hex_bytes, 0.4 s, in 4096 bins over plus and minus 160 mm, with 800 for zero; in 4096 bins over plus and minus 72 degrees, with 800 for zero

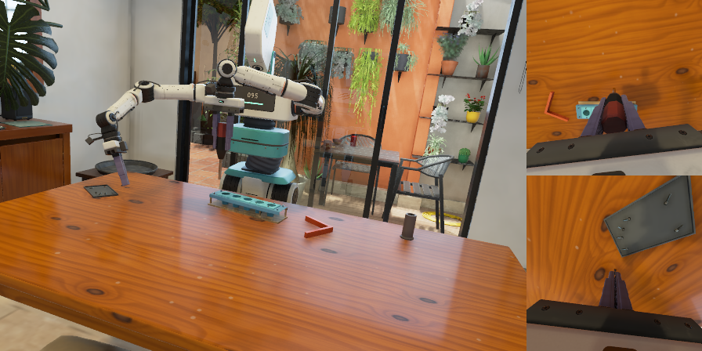R -509 442 1499, 36 92 -18, -5 21 98, 2. L -122 230 1335, 1 100 1, -94 1 33, 34. Base. Camera 500, 2 23 97, 100 -10 0

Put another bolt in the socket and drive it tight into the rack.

4685E69889536EE42FFFD800800800800800800FFF800800800
